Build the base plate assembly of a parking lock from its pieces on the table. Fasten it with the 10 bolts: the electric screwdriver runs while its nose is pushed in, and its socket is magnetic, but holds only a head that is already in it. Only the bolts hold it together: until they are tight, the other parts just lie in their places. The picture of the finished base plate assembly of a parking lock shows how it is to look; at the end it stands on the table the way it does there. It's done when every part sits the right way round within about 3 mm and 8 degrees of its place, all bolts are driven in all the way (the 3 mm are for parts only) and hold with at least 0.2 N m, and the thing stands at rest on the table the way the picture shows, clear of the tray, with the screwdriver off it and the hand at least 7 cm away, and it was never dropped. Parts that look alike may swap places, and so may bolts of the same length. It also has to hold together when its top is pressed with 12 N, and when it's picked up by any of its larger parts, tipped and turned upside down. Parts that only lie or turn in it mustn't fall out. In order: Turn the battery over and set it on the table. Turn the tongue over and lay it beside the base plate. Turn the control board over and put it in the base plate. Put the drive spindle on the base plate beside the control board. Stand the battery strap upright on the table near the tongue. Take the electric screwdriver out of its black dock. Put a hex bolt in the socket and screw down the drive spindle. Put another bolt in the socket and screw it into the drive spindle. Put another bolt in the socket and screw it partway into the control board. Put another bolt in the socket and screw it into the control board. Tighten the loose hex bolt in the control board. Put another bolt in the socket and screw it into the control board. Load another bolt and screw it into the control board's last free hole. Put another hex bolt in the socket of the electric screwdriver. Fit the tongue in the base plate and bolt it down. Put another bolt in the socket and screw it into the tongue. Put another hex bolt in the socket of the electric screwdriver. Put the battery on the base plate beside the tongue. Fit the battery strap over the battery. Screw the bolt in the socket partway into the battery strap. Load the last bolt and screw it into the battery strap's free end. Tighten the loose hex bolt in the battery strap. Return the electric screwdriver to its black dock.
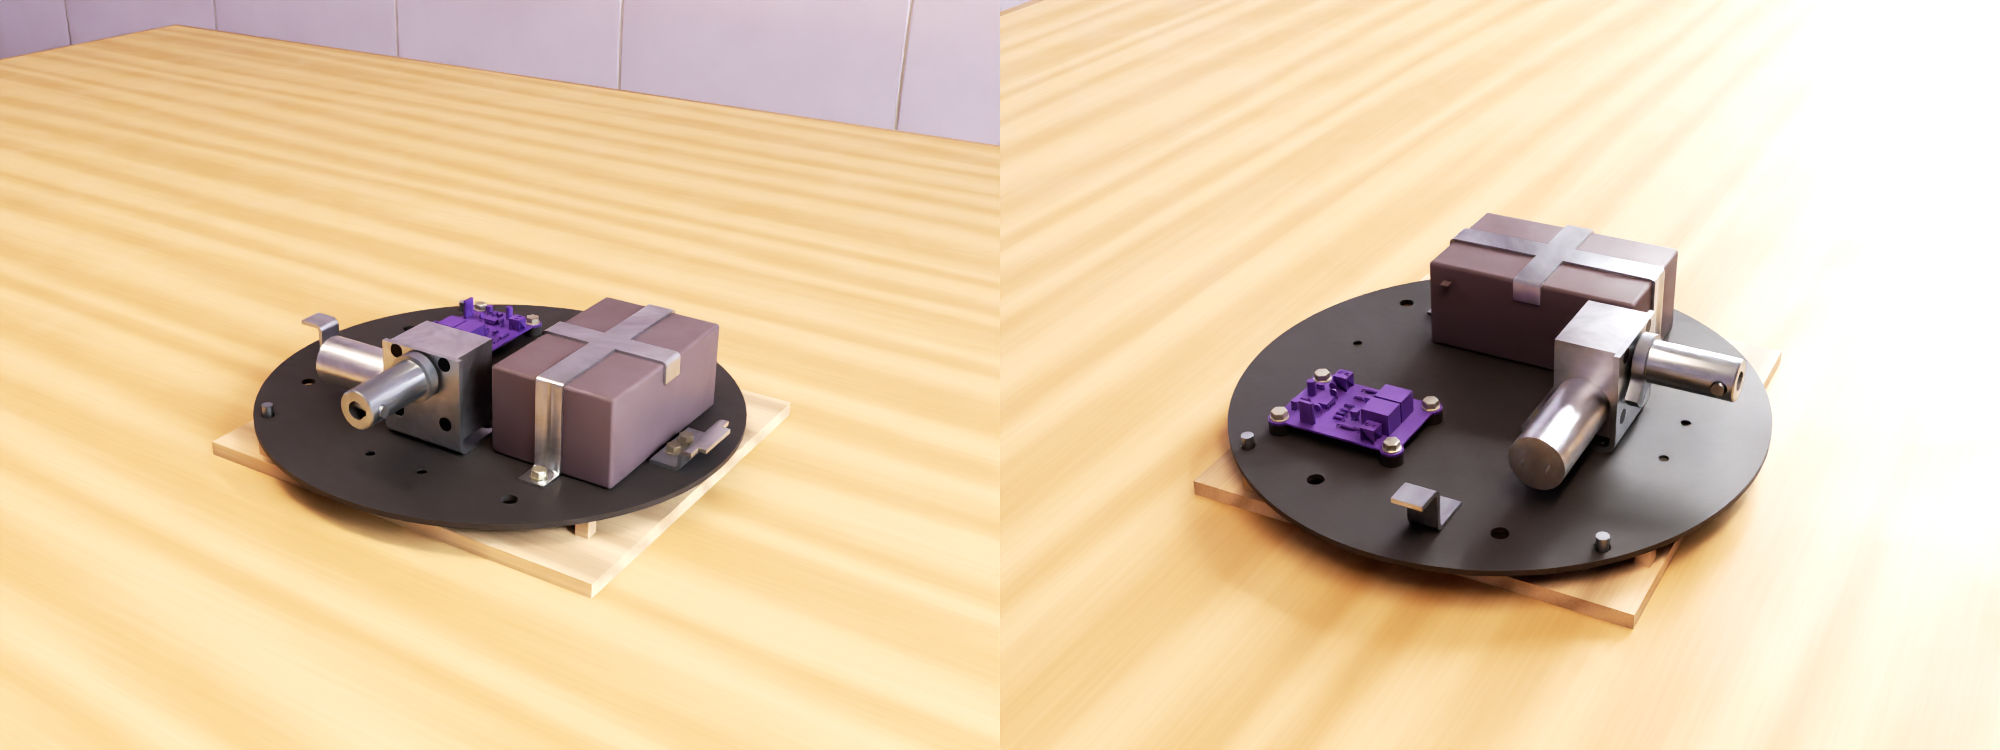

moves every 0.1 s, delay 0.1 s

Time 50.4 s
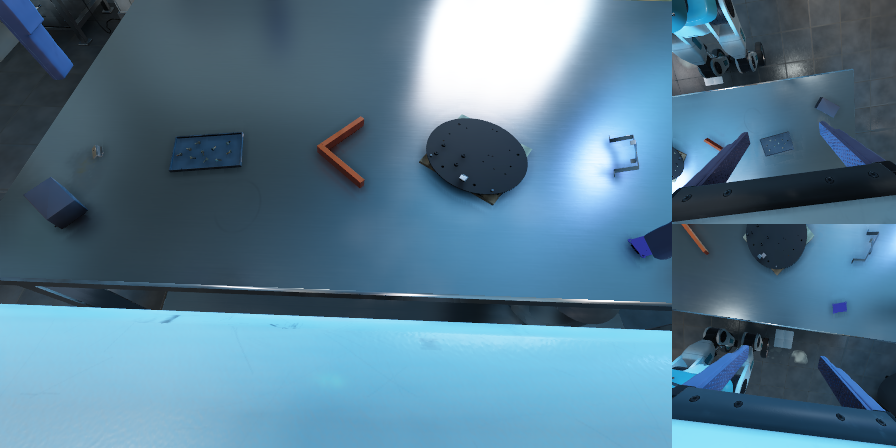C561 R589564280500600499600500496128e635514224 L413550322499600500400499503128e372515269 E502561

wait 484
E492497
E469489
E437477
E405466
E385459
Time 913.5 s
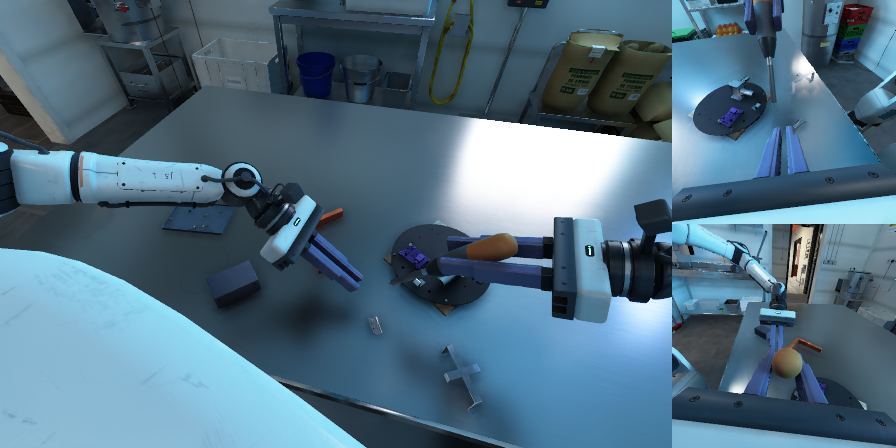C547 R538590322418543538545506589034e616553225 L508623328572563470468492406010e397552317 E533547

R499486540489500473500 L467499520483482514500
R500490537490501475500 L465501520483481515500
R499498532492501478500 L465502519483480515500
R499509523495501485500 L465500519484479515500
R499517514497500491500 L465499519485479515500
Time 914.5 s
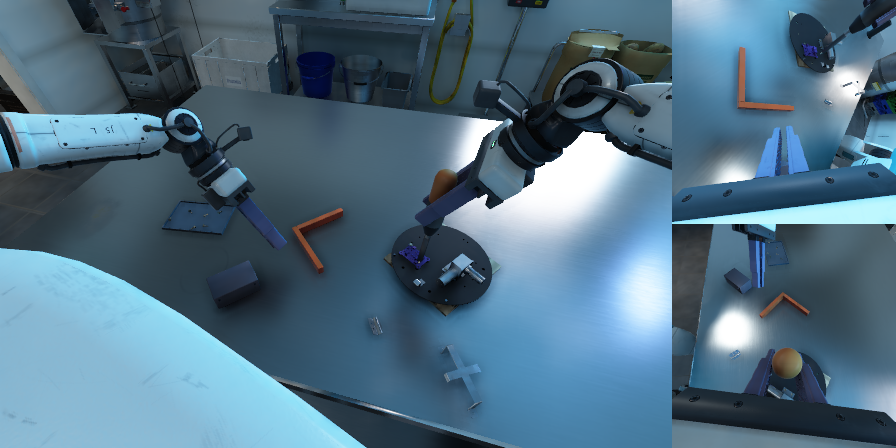C547 R537596346456587523547500588034e589529259 L470623351554581476554445437010e389542311 E533548

R500500499 L465500521489476514500
L465498522490475514500
L465497522490475514500
L466498521491475513500
L466500521492475513500
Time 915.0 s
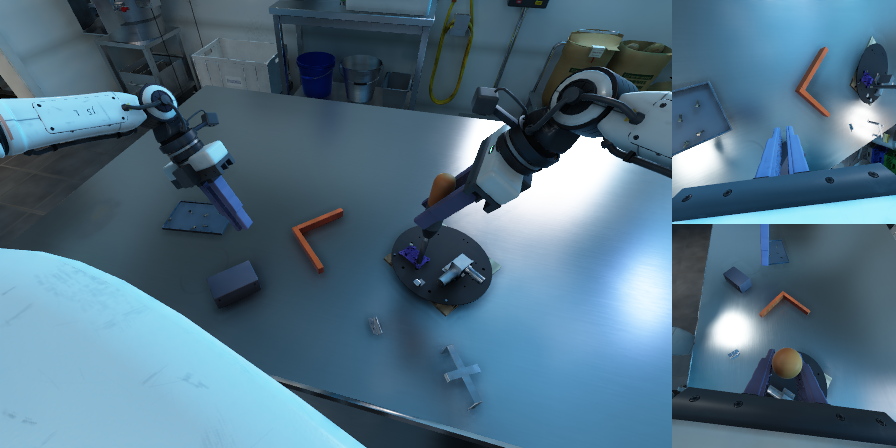C547 R537597346456587523547500589034e589529260 L449623363542589480588455483010e389541311 E533547

L465500521492474513500
L466500520492474513500
L467499521494474512500
L467499522495473512500e508498508
L467500521495473512500
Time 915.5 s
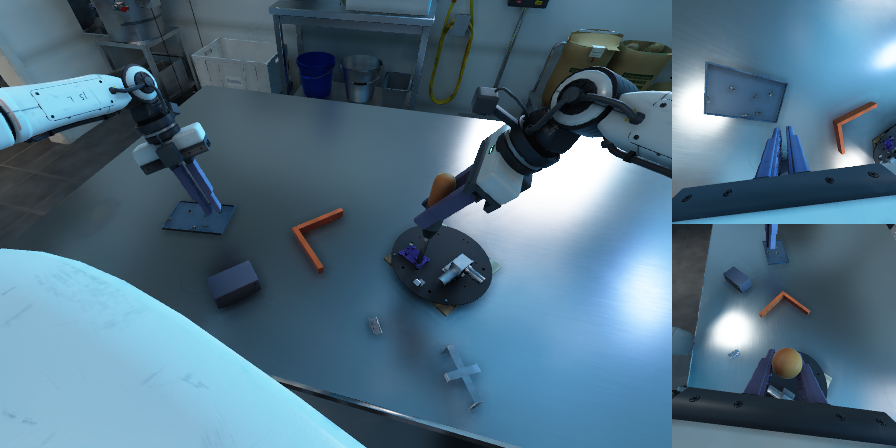C547 R537597346456587523547500589034e589529259 L429622375529594484591478535010e392542314 E533547

L467501520496474511500
L471508517497477510500
L477514514498482508500
L485521509499489505500
L492525505500494503500
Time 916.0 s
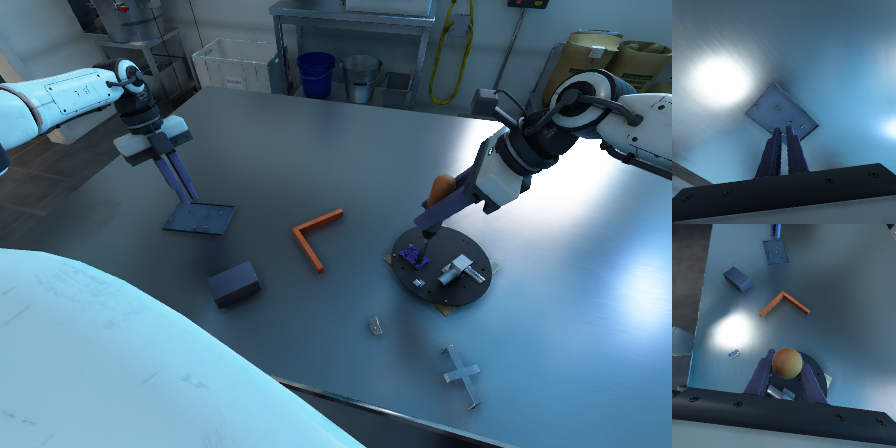C547 R537598346456587523547500589034e589530260 L412626385518598487567497574010e398544320 E533547

L497522502
L499514501
L499507500501500501500
hold
R500499500
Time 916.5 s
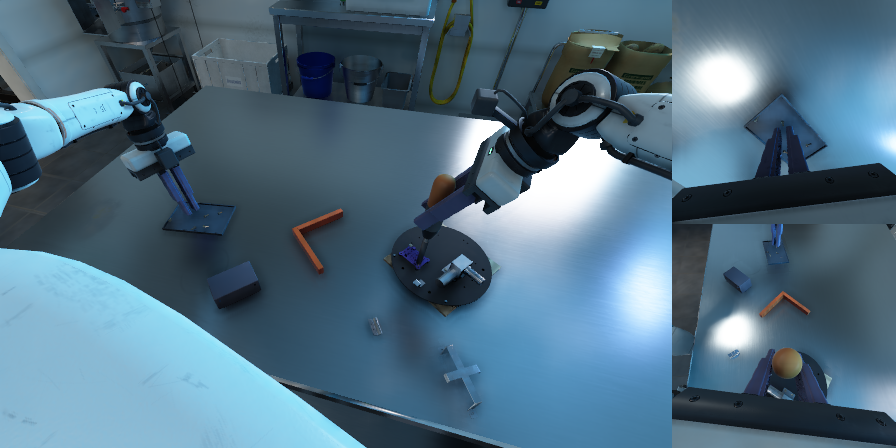C547 R537598346456587523546500589034e589530259 L410636386516598488563499578010e402548322 E533548

hold
hold
hold
hold
hold
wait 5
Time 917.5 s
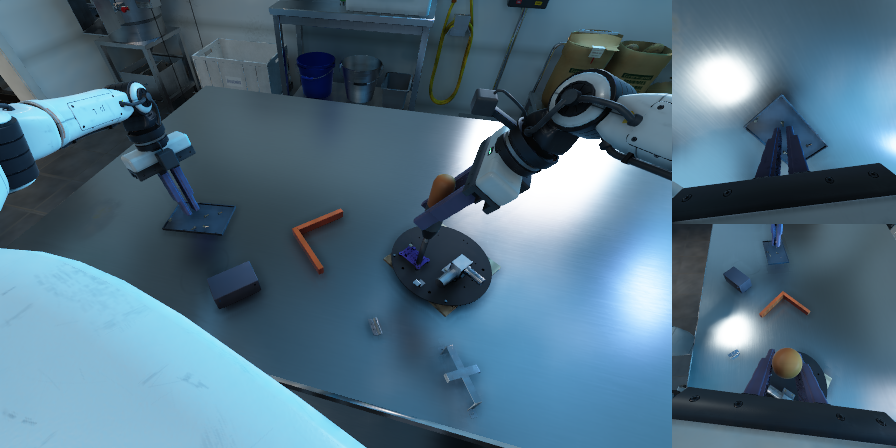C547 R537598346456587523546500589034e589530260 L410636386515598488563499577010e402548321 E533547

hold
hold
hold
hold
hold
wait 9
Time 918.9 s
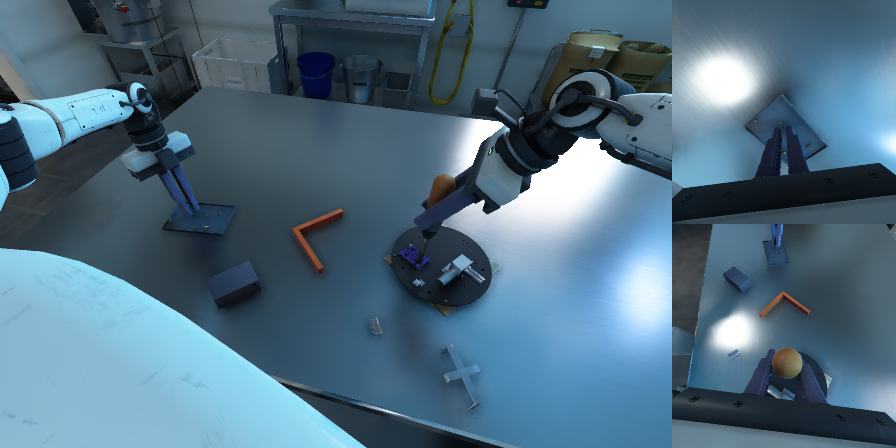C547 R537598346456587523546500589034e589530260 L410636386515598488563499577010e402548321 E533548

hold
hold
hold
hold
hold
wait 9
